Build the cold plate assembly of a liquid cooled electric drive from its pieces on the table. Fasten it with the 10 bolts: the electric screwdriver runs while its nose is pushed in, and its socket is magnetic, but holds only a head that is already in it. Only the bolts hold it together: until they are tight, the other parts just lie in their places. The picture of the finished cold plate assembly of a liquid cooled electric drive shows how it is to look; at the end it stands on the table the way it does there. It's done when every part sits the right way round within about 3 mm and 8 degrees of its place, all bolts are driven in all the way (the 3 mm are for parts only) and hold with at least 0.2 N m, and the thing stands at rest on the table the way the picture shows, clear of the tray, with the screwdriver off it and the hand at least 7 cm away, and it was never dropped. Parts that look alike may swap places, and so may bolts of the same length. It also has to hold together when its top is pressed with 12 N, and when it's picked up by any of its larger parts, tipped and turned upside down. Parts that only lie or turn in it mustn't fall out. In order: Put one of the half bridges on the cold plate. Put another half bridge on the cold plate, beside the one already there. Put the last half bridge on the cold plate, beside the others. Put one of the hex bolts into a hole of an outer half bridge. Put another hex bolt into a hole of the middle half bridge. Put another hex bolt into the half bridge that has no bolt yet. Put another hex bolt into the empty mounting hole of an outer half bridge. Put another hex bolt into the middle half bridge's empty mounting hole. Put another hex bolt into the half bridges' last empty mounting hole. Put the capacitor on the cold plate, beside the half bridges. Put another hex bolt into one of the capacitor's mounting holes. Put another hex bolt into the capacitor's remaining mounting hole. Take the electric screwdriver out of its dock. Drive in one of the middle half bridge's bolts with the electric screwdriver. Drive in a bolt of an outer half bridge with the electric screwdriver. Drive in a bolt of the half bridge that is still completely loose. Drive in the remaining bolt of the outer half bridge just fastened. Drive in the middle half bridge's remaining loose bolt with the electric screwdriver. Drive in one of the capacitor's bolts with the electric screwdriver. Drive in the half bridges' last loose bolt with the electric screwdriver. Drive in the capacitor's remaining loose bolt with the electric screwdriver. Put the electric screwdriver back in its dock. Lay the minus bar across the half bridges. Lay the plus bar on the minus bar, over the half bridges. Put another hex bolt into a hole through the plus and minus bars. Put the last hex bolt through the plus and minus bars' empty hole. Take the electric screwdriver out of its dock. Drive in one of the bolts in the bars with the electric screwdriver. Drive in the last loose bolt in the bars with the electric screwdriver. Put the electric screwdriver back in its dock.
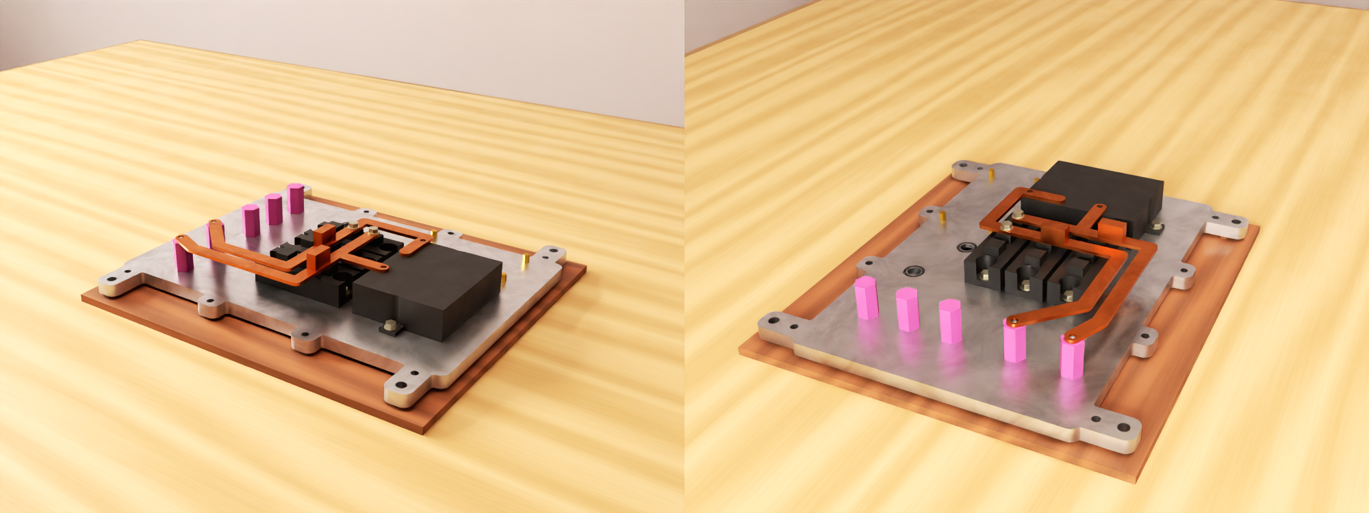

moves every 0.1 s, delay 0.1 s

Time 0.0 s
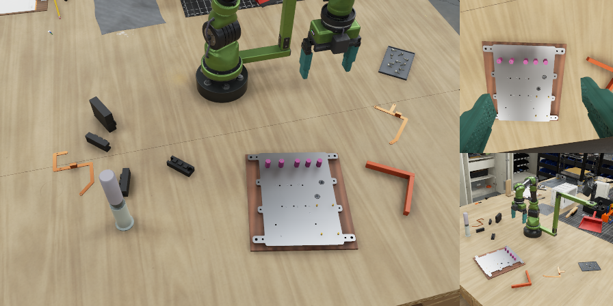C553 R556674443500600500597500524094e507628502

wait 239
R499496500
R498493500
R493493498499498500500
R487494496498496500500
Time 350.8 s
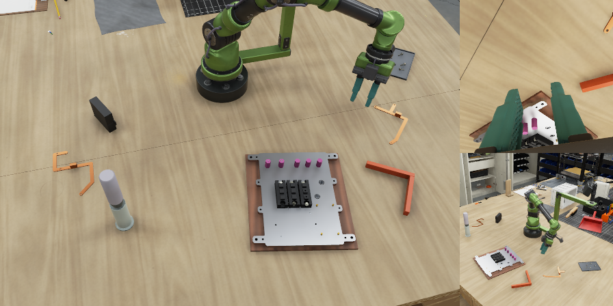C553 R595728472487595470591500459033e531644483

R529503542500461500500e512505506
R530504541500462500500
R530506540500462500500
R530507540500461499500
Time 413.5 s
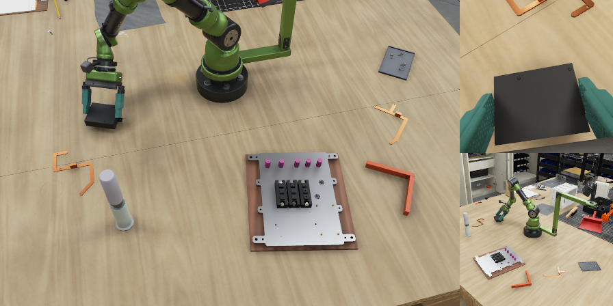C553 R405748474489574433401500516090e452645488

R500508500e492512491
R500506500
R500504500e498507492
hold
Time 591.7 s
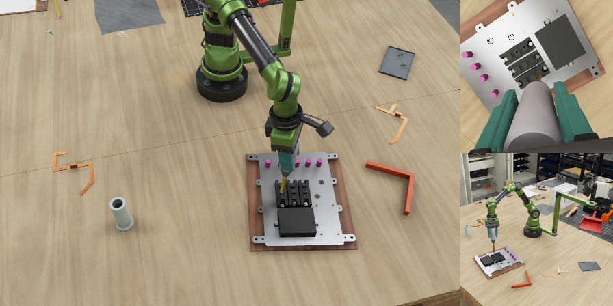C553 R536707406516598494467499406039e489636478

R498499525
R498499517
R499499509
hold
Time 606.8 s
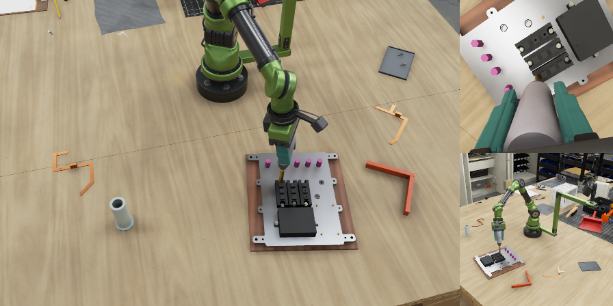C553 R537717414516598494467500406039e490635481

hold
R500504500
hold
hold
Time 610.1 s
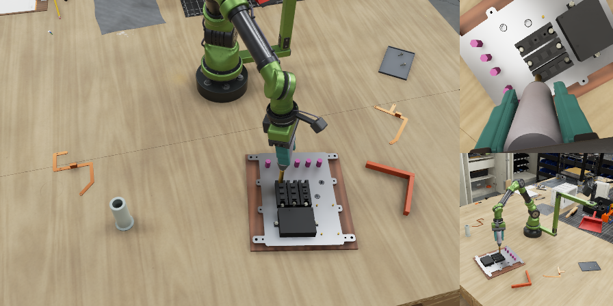C553 R536718414517598494467500406039e490635481

hold
hold
hold
hold
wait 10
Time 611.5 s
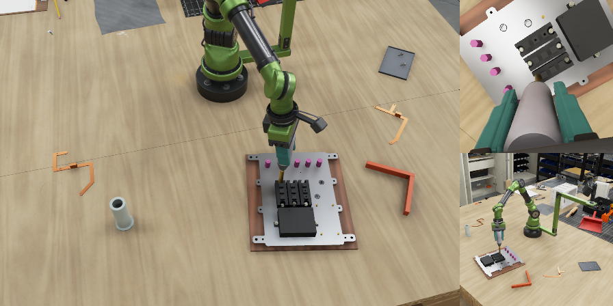C553 R536718414517598494467500406039e490635481

hold
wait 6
R500501500
R500498500
R500491500
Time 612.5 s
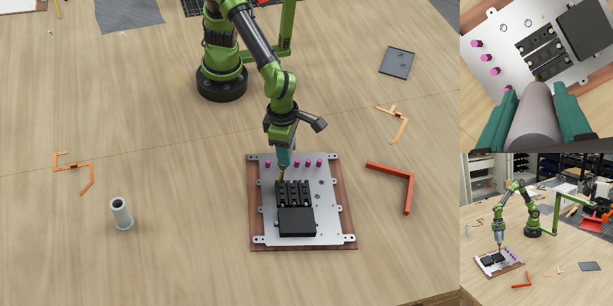C553 R537717414517598494467500406039e490635481

R500484499e498498503
R502477497
R504479493
R509487484
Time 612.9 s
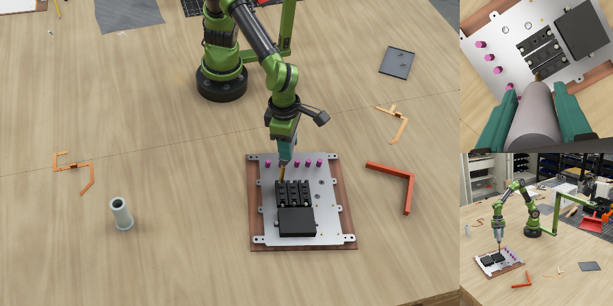C553 R537710413516598494467500406039e489634482

R512497475
R513503473
R513504475
R511503480
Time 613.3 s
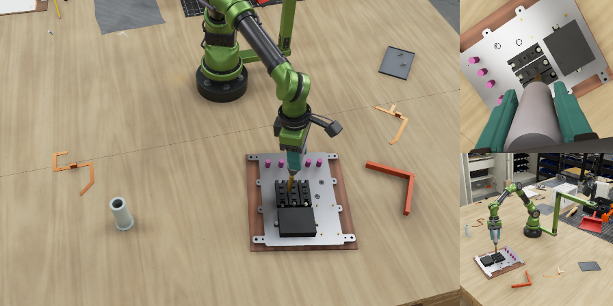C553 R542710403516599494467500406039e492639473

R507502486
R503500493
hold
hold
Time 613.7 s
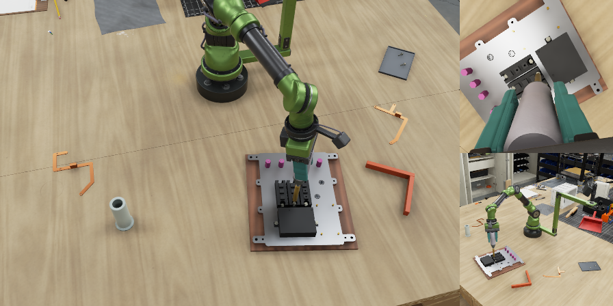C553 R545711398516598494467500406039e495643468

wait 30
R500500500
R500502499
R500504499
R499505499
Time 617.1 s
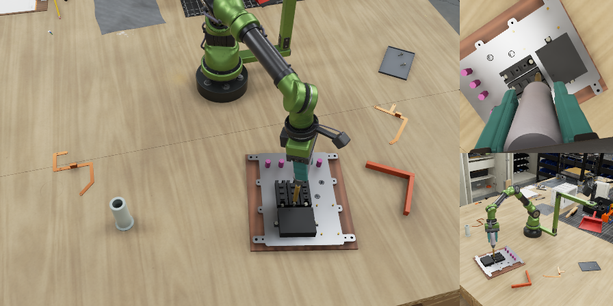C553 R545711398516598494467500406039e495644467

R499505500
R500504500
R501503500
hold
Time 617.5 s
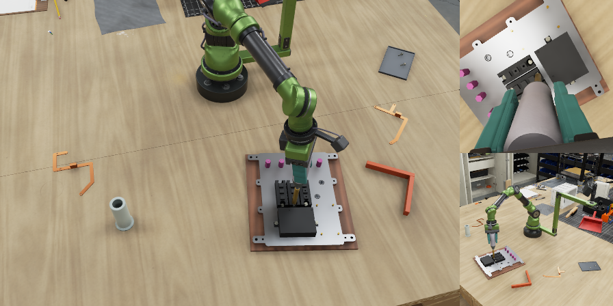C553 R544713398516598494467500406039e495644467

R500501500
hold
hold
hold
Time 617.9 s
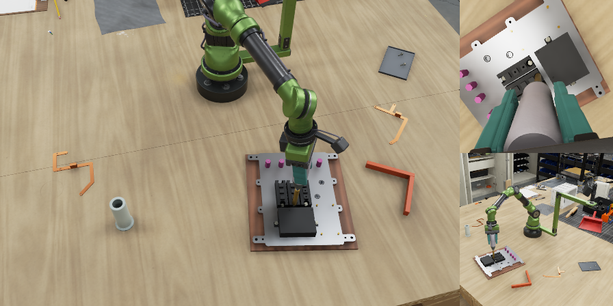C553 R545714398516598494467500406039e495644467

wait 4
R500499501
R500500501
R500501500
R500502500
R500503499
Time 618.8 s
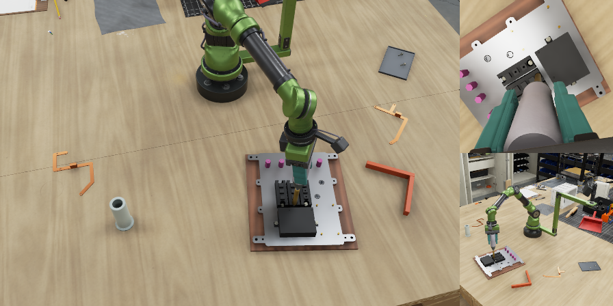C553 R545715398517598494467500406039e495644467

hold
R500502498
R500502498
R500502497
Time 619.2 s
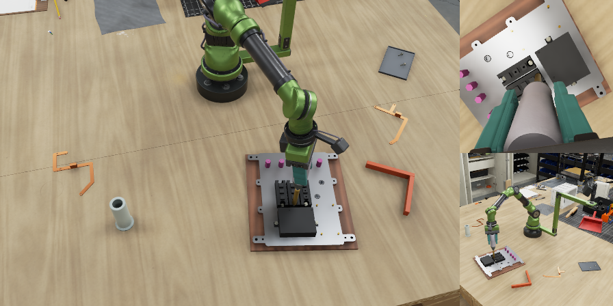C553 R545715398516598495467500406039e495645466

hold
R500502497
R500501497
hold
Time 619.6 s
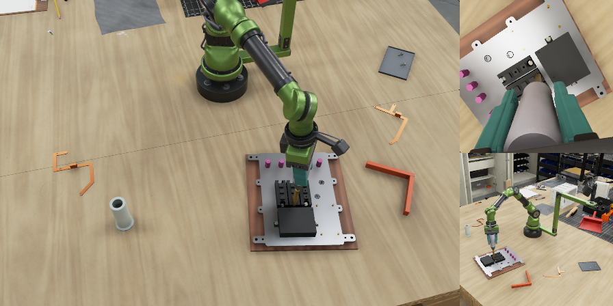C553 R545715397516599496467501406039e495645465

R499501498
R499502499
hold
R500503500
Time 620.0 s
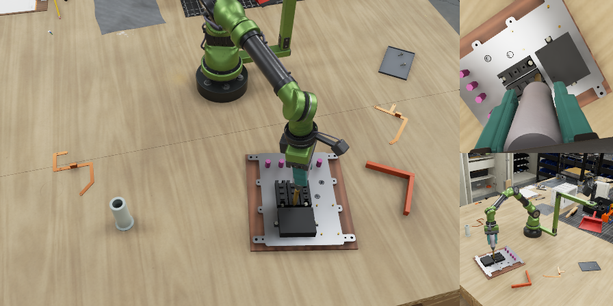C553 R545715398517599496467501406039e495645466

R500505500
R500506500
Re496502498
R500506499
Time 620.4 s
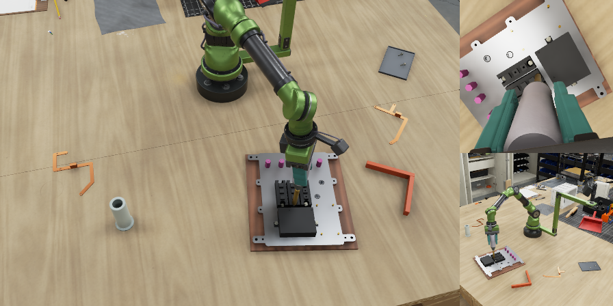C553 R545715398516599495467500406039e495645466

hold
hold
hold
hold
